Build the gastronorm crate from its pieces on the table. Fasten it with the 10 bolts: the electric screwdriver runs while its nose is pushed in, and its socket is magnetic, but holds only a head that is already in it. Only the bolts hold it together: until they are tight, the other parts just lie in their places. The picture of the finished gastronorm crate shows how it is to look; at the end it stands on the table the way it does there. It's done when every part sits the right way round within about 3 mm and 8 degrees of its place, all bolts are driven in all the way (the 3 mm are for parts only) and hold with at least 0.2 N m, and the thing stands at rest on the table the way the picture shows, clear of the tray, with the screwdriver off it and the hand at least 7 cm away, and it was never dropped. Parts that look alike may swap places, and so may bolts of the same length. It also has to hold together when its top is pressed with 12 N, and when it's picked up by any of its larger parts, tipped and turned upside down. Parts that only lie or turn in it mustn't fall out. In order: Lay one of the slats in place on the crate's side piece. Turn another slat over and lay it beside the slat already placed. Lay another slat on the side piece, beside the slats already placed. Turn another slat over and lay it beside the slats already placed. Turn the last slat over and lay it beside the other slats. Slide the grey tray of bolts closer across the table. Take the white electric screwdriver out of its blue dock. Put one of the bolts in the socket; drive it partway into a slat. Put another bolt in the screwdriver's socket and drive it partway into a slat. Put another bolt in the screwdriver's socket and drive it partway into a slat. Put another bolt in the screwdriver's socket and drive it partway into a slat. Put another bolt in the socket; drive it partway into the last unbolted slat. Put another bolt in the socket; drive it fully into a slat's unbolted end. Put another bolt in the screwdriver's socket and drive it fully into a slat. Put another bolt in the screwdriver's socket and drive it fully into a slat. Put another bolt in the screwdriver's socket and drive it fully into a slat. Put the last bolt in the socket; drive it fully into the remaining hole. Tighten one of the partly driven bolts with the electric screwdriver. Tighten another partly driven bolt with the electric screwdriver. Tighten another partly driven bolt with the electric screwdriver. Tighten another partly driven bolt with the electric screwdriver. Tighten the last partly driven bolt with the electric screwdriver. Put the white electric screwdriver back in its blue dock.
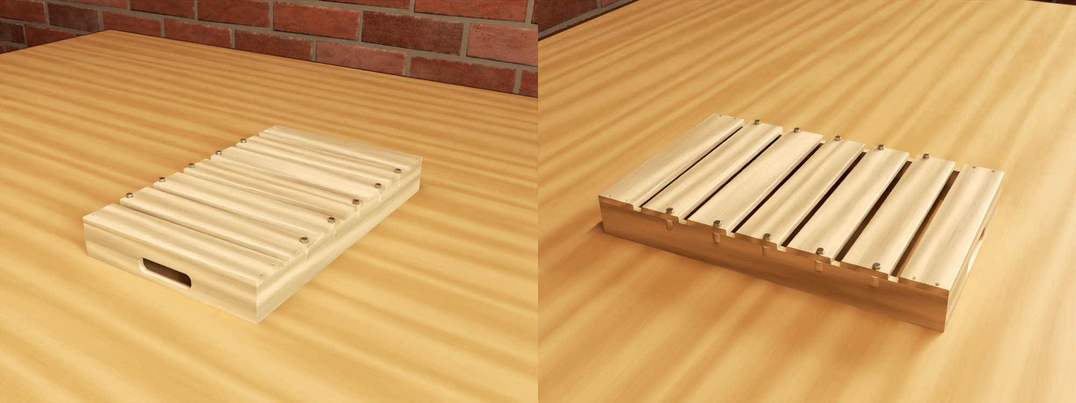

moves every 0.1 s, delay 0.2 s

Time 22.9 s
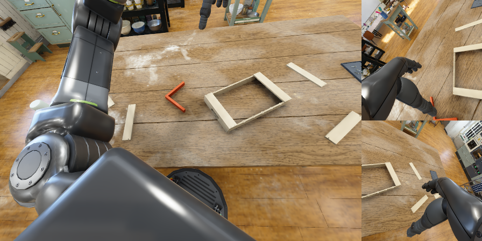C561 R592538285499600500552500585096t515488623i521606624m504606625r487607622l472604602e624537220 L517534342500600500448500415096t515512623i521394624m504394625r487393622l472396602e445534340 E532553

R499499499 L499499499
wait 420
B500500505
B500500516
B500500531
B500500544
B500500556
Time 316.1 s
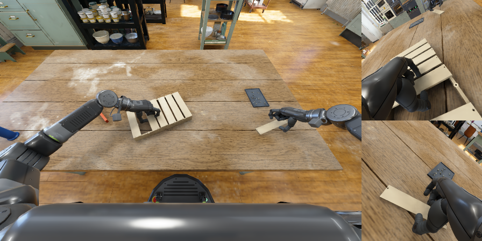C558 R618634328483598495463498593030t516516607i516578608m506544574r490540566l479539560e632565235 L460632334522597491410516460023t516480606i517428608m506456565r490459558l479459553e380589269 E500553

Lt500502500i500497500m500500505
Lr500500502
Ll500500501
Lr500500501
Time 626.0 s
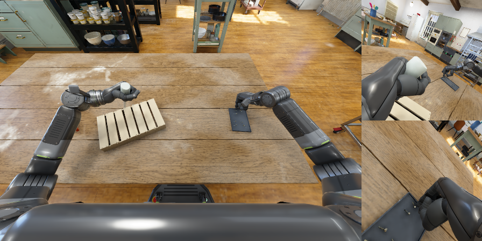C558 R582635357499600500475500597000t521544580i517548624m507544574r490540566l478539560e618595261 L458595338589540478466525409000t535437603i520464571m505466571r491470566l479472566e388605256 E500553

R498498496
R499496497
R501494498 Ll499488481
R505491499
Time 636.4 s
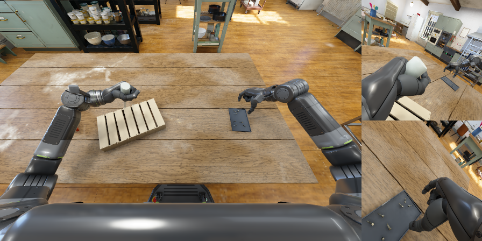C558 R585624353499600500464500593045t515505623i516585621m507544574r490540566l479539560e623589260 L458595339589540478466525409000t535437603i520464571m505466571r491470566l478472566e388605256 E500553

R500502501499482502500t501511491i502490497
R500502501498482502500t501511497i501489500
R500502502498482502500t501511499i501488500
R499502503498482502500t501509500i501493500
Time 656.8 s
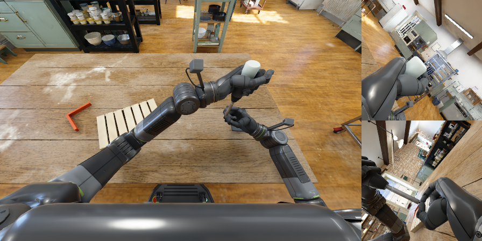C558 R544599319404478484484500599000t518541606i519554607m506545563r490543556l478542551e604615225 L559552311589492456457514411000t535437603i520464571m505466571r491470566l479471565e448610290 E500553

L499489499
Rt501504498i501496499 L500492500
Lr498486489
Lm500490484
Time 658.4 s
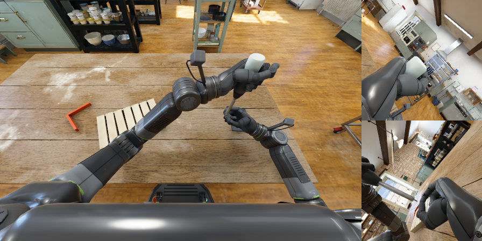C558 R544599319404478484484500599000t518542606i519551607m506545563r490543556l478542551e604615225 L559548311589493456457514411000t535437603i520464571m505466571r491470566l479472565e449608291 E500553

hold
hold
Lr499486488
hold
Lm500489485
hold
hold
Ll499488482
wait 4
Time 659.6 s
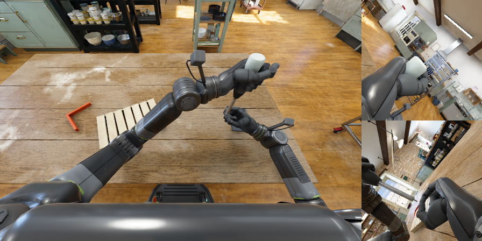C558 R544599319404478484484500599000t518542606i519551607m506545563r490543556l478542551e604615225 L559548311589493456457514411000t535437603i520464571m506466571r491470566l479471565e449608291 E500553

hold
hold
hold
hold
Lr498486488
hold
hold
hold
Ll498488482
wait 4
Ll499488482
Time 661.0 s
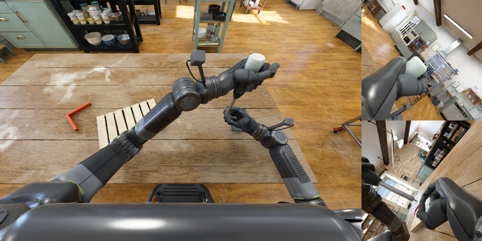C558 R544599319404478484484500599000t518542606i519551607m506545563r490543556l478542551e604615225 L559548311589493456457514411000t535437603i520464571m506466571r491470566l478472565e449608291 E500553

hold
hold
hold
Lr498486489
hold
hold
Li502491483
hold
hold
Ll500488482
Lr498486488
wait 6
R500500500500500499500 L497499500l499488482
R501502500499500498500 L492500501500499501500
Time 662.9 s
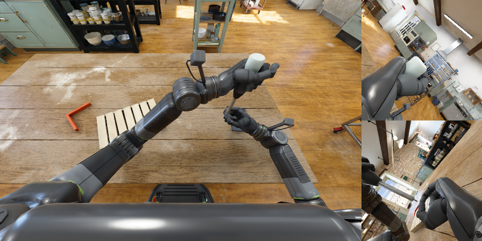C558 R544599319404478484484500599000t518542606i519551607m506545563r490543556l478542551e604615225 L559548311589493456457514411000t535437603i520464571m506466571r491470566l479471565e449608291 E500553

R504504501498501495500t500505497i500497498 L483502504500498502500i502491484m499489485
R508508502497502491500t501506497i501495498 L471504506500496503500e473501499
R512511504496503487500 L461507509499495504500r499486488e458497501
R515513505495504484500t501503498i501498499m500500502r500499502l501499502 L452509511498494505500
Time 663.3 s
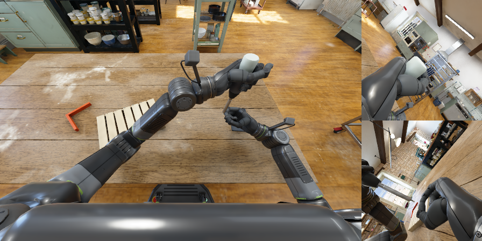C558 R546601319402484486485504599000t517542606i519551607m506545563r490543556l478542551e607612225 L553550313591494458459513410000t535437603i520464571m505466571r491470566l479471565e443609291 E500553

R516514506495504483500t500499499i500503500m500500507r500499504l501497504 L448510512498494505500e449497492
R517514506495504482500t500496500i499505500m500499510r500498506l501498507 L447509513497494505500
R516513506494504482500i499504501m500499509 L448507512496495504500
R516512507494504482500t500496500i499504500l500500504 L447507512495495503500m500489485e448489484
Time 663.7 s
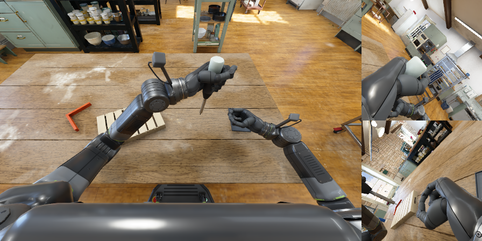C558 R552608322401506492493514599000t518541606i520554607m507544569r490541560l479539555e618602225 L533554318594498467467508406000t535437603i520464571m505466571r491470566l479471565e423608288 E500553

R516512507495504482500t500497500r500500502 L447508511495496502500
R516511507495504482500i499502500r500500502l500500501 L446508513495497502500
R516510507495505482500r500500502l500500501 L446508513494498501500
R517509507496505482500r500500502 L446507513494498501500
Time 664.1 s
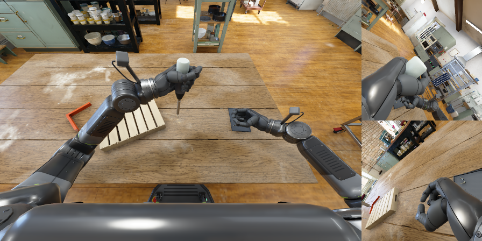C558 R560615325405531496503522597000t518537606i519557607m507544574r490541563l479539559e628588228 L512558323596499473473500404000t535437603i520464571m505466571r491470566l479471565e402603280 E500553

R517508506496505482500t500499500i500501500r500500502 L448507512495499500500
R516507505496506482500 L448507513497499499500
R516506505496506482500t500498500i500502500 L447508513498500499500r498486489l498488482
R516505505496506483500 L448509512499500499500
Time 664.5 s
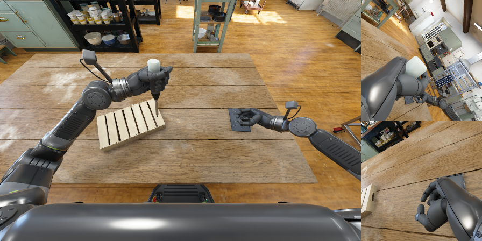C558 R567620328416554500517526595000t518536606i518558608m507544574r490540566l479539559e635572234 L490561329597497476476492403000t535437603i520464571m505466571r491470566l479471565e387596268 E500553

R516504505497507483500 L448509512500500499500i501490484
R515504504497507482500 L447510513502500498500
R513505502497507482500 L446509513504501498500l499488482
R513505501498508483500 L446509512505501498500
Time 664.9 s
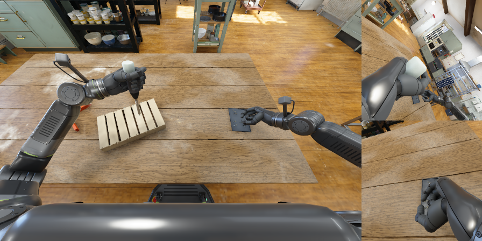C558 R575623330431572504531525592003t518534606i518560608m507544574r490540566l479539559e636566237 L469565334597495477476493403000t535437603i520464571m505466571r491470566l478471565e383598258 E500553

R513505500498509483500 L446508512507501498500
R512505499498509483500 L447509511508501498500
R511505498498509483500 L448510511509501497500r498487488
R510506496499509483500 L453512511508501497500
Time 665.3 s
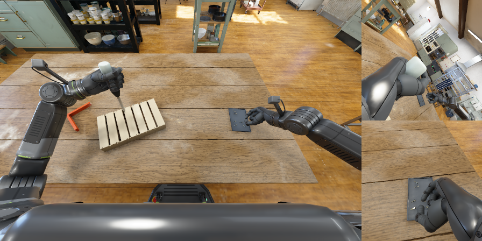C558 R581626330451587508547519586003t518534606i518560608m507544574r490540566l479539559e635571238 L447569339597494475476502403000t535437603i520464571m505466571r491470566l478471565e385601255 E500553

R509506495499509483500 L461514510508501498500
R508508495498509484500 L473515507506501499500m501489486
R507510495498509486500 L484514504504501500500
R505512495499507489500 L494512502
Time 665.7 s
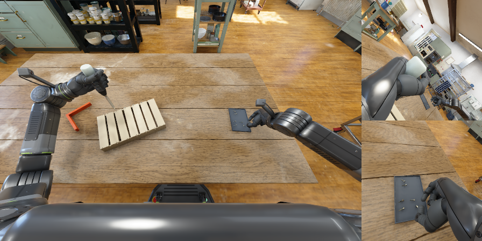C558 R586629328474596511561507579003t518534606i518560608m507544574r490540566l479539559e632579241 L431575343596493474475513404000t535437603i519465570m505465571r491470566l478471565e388603258 E500553

R504511496500505492500 L499509500l500488482
R502509498 L501507499i502490485m500490485
R500506499499501498500 L501504499
R500503499 L501502500
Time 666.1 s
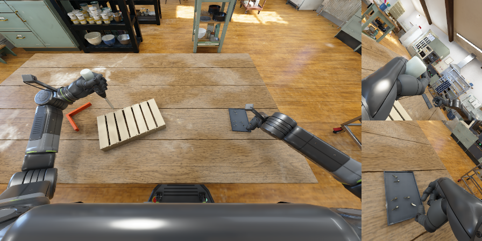C558 R588633327486598512568500574003t518534606i518560608m507544574r490540566l479539559e629586242 L429579343596493474475514404000t535437603i520465570m506465571r491470566l479471565e390604259 E500553

R500501499500500500500
L500499500
Ll499488482
hold
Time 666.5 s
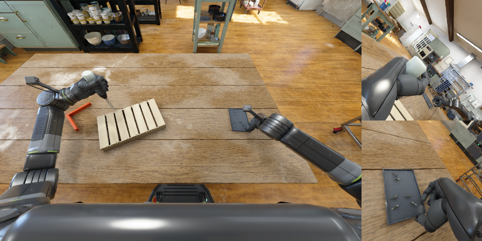C558 R588634327487598512568500574003t518534606i518560608m507544574r490540566l479539559e629587242 L429580344596493473475514404000t535437603i520465570m506465571r491470566l479471565e390605259 E500553

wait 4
Li501490486
hold
hold
L501499500
L501501500m499490484
L501503501
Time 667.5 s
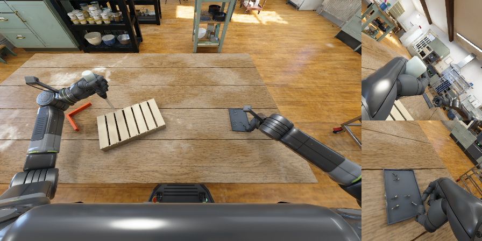C558 R588634327487598512568501574003t518534606i518560608m507544574r490540566l479539559e629587242 L429580344596493473475514404000t535437603i520464570m506465571r491470566l479471565e390605259 E500553

L501504500
L501504500
L501503500i502490486m500490484
L501502500
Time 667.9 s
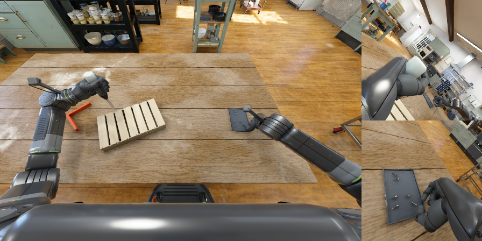C558 R588634327487598511568501574003t518534606i518560608m507544574r490540566l479539559e629587242 L429582344596493473475514404000t535437603i520464570m505465571r491470566l479471565e391605259 E500553

Lr499487487
Ll498488482
L500500500
hold
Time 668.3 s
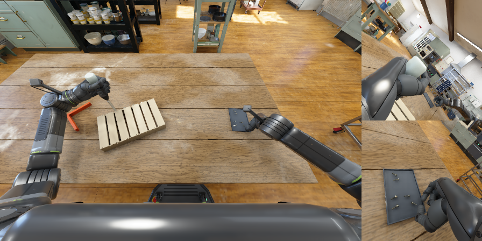C558 R588634327487598512568501574003t518534606i518560608m507544574r490540566l479539559e629587242 L430583344596493473475514404000t535437603i520464570m505465571r491470566l479471565e391606259 E500553

hold
Ll499488482
hold
Lr498487488
hold
L500499499m501490484
L501500500
L501501501
L501500502
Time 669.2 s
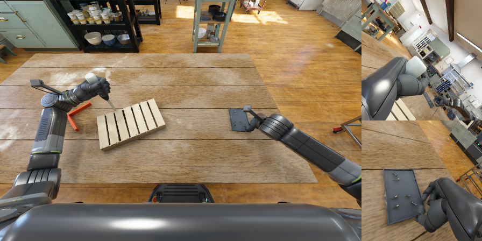C558 R588634327487598512568501574003t518534606i518560608m507544574r490540566l479539559e629587242 L430584344596493473475514404000t535437603i520464570m506466570r491470566l478471565e391606259 E500553

L501500501
L501500501
L501501502m500490484l500488482
L500500501
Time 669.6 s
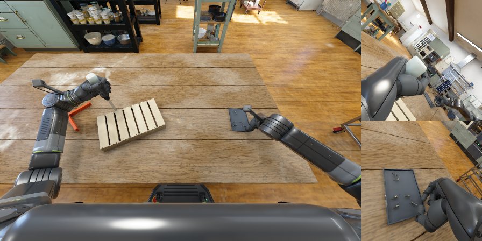C558 R588634327487598512568501574003t518534606i518560608m507544574r490540566l479539559e629587242 L430584345596493473475514404000t535437603i520464570m506466570r491470566l478471565e392606260 E500553

L498499499
L499499497i501489487
L500499497
L502499498
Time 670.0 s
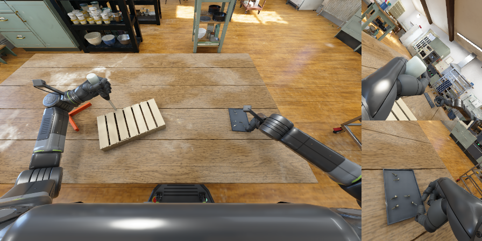C558 R588634327487598512568501574003t518534606i518560608m507544574r490540566l479539559e629587242 L429585345596493474475514404000t535437603i520464570m506465570r491470566l479471565e391606260 E500553

L502499500i501490486l499488482
L501499502
L499500502
L498500500
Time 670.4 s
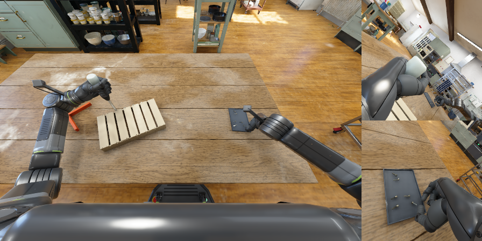C558 R588634327487598512568501574003t518534606i518560608m507544574r490540566l479539559e629587242 L430585345596493473475514404000t535436603i519464571m506466570r491470566l479471565e392606260 E500553

L499500498m499490485
R500499500
hold
L500500500i502490485
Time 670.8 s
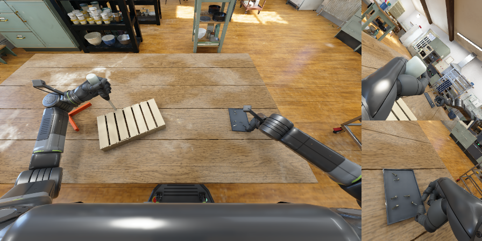C558 R588634327487598512568501574003t518534606i518560608m507544574r490540566l479539559e629587243 L430585345596493473474514404000t535436603i520464571m505466570r491470566l479471565e391606260 E500553

hold
Lr499486489
L500500500m500490485
hold
hold
Lr498487488
Li502490485
Ll498488482
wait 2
L500499500i501490485
L500498499l499488482
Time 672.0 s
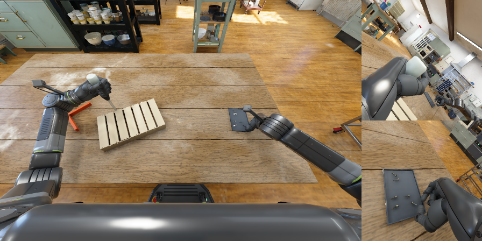C558 R588634327487598512568501574003t518534606i518560608m507544574r490540566l479539559e629587243 L430585345596494473474514404000t535437603i520464570m505465571r491470566l478471565e391606260 E500553

L500497499
hold
L501497499
L500498499
L499499499
L500499499
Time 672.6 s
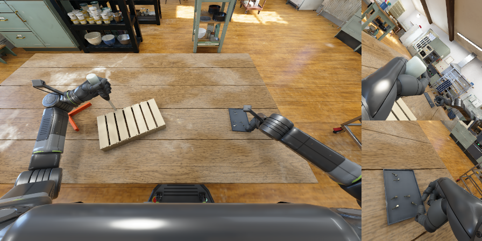C558 R587633323487598512568501573003t518534606i518560608m507544574r490540566l479539559e628585239 L429583342596493473474514404000t535437603i520464570m505465571r491470566l478471565e390605257 E500553

L502499499m501490485
Lr498487488
L501499501
L500499501
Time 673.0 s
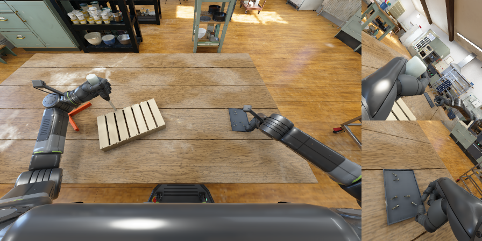C558 R588634327487598512568501574003t518534606i518560608m507544574r490540566l479539559e629587242 L430585344596493473475514404000t535437603i520464570m506465571r491470566l478471565e392606259 E500553

L499499500
hold
L499499498m500490485l500488482
L500499499
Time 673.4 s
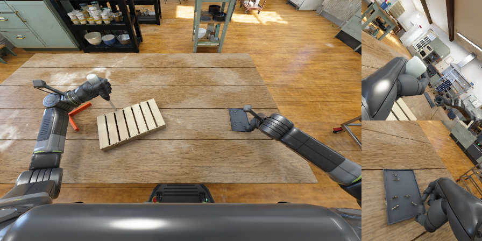C558 R588634327487598512568501574003t518534606i518560608m507544574r490540566l479539559e629587242 L430585345596493473475514404000t535437603i520464570m506465571r491470566l478471565e392606259 E500553

L501499500
hold
hold
hold
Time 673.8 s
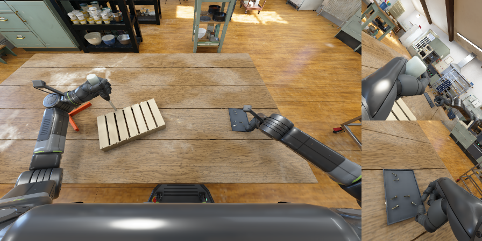C558 R588634327487598512568501574003t518534606i518560608m507544574r490540566l479539559e629587242 L430585345596493473475514404000t535437603i520464570m505465571r491470566l479471565e392606260 E500553

Li502490486
hold
hold
Ll499488482
Lm499490484
hold
Li501490486
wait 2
L500500499
L501501499r499487487
hold
L502502499m500490485
L501503500l498488482
L501504500
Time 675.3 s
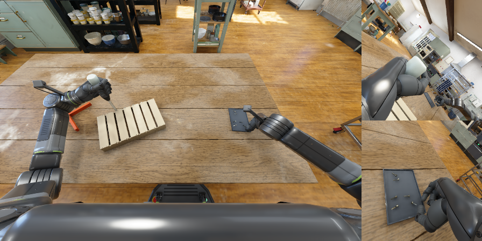C558 R588634327487598512568501574003t518534606i518560608m507544574r490540566l479539559e629587243 L430585344596494473475514404000t535437603i520464570m505465571r491470566l479471565e392606259 E500553

hold
L501503500r498487488
hold
L500503501
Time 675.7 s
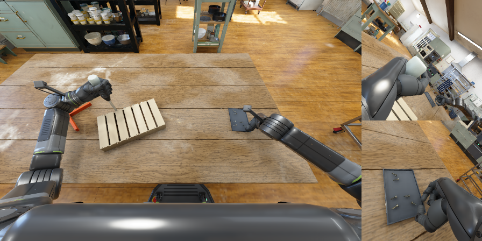C558 R588634327487598512568501574003t518534606i518560608m507544574r490540566l479539559e629587243 L431586344596494473474515404000t535437603i520464570m505465571r491470566l478471565e392606259 E500553

Lm501490484l499488482
hold
hold
hold
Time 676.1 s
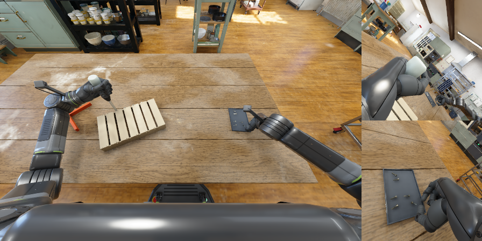C558 R588634327487598512568501574003t518534606i518560608m507544574r490540566l479539559e629587243 L431586345596495473474514404000t535437603i520464570m506465571r491470566l478471565e392606260 E500553

hold
hold
hold
Lm500490485
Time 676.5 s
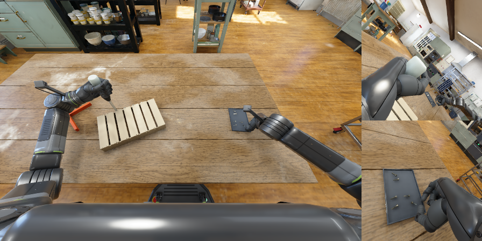C558 R588634327487598512568501574003t518534606i518560608m507544574r490540566l479539559e629587243 L431586345596495473474514404000t535437603i520464570m506465571r491470566l478471565e392606260 E500553

hold
Ll500488481
hold
Lm499490484
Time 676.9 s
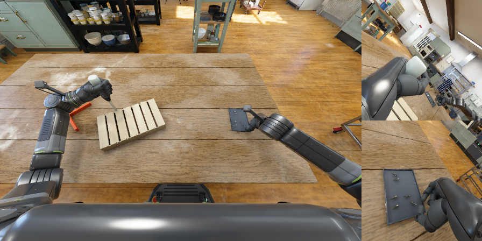C558 R588634327487598512568501574003t518534606i518560608m507544574r490540566l479539559e629587243 L431586345596495473474514404000t535437603i520464570m506465571r491470566l478471565e392606260 E500553

hold
hold
hold
hold
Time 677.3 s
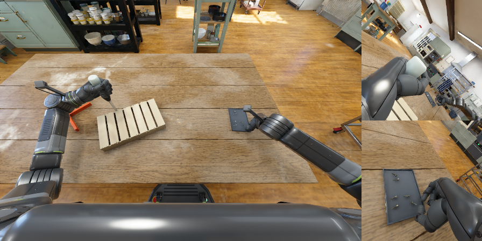C558 R588634327487598512568501574003t518534606i518560608m507544574r490540566l479539559e629587243 L431586345596494473474514404000t535437603i520464570m505465571r491470566l479471565e392607260 E500553

Ll499488482
Li502489487
hold
hold
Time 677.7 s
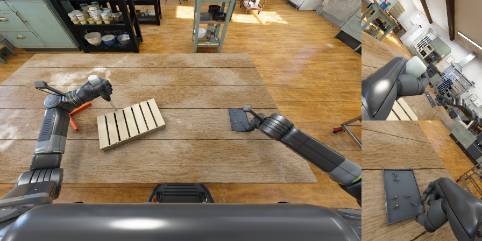C558 R588634327487598512568501574003t518534606i518560608m507544574r490540566l479539559e629587243 L431586345596494473474514404000t535437603i520464570m505465571r491470566l479471565e392607259 E500553

Lm500490484
hold
hold
Li501490486
hold
hold
hold
Ll498488482
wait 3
Ll499488482
L500501499
L502502498500500501500
L504502497501500502500m501490485
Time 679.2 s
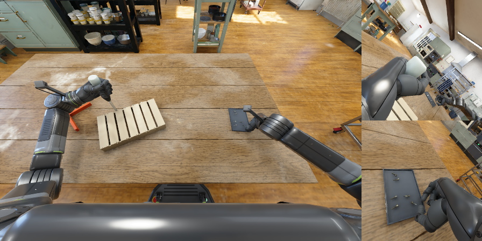C558 R588634327487598512568501574003t518534606i518560608m507544574r490540566l479539559e629587243 L431586345596494473474514404000t535437603i520464571m505465571r491470566l478471565e392607259 E500553

L507503496502500505500
L511505493504500508500e495499492
L515508491506499511500
L519510489508500513500
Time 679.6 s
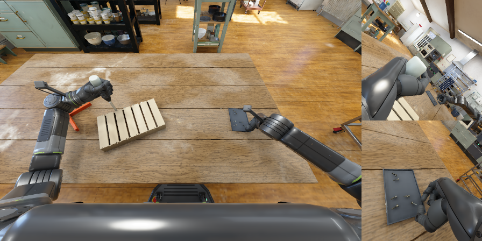C558 R588634327487598512568501574003t518534606i518560608m507544574r490540566l479539559e629587243 L433587343596501473473516405000t535437603i520464571m506465571r491470566l478471565e391606258 E500553

L521513488508500515500m500490485
L521516488509500516500
L519515488508500515500
L515511490507500513500
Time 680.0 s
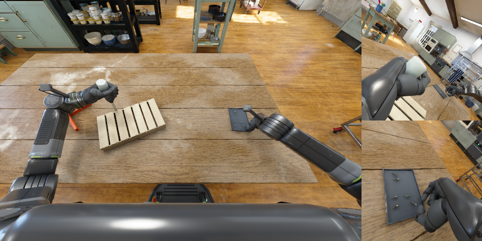C558 R588634327487598512568500574003t518534606i518560608m507544574r490540566l479539559e629587243 L441592338594522475470521407000t535437603i520464571m506465571r491470566l478471565e389606253 E500553

L512506493505500509500l500488482
L508498496503499505500
L505494497501499503500m499490484
L503492497
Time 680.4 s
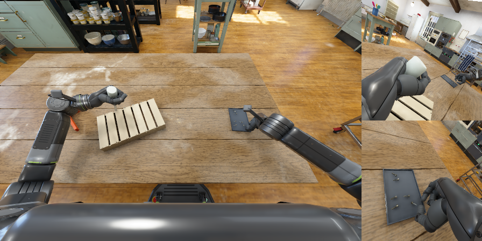C558 R588634327487598512568501574003t518534606i518560608m507544574r490540566l479539559e629586243 L446597335589539477466525409000t535437603i520464571m506465571r491470566l479471565e387606250 E500553

L502494499
L501496500
hold
Li502490486
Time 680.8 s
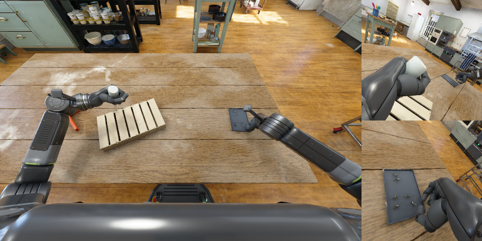C558 R588634327487598512568500574003t518534606i518560608m507544574r490540566l479539559e629586243 L448595334589540478466524409000t535437603i520464570m505465571r491470566l479471565e387605250 E500553

L500498500501500501500l499488482
hold
Lm500490485
hold
hold
hold
hold
hold
Li501490486
hold
hold
Lm501490484
Lr498487489
hold
Ll498488482
hold
Lm500490484
Lr498487488
Ll499488482
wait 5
Lr499487488
hold
hold
Lm499490484l500488482
hold
hold
hold
hold
R499501501 Lm500490484
R498503502
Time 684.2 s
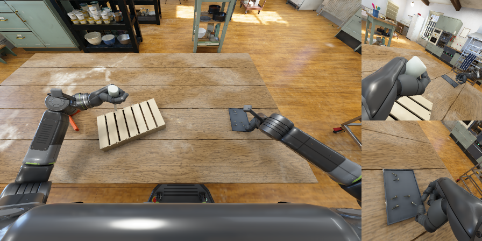C558 R588634327487598512568501574003t518534606i518560608m507544574r490540566l479539559e629586242 L448594334589540478466525409000t535437603i520464570m505465571r491470566l479471565e387605250 E500553

R497507503
R497509504
R497510504
R498510503
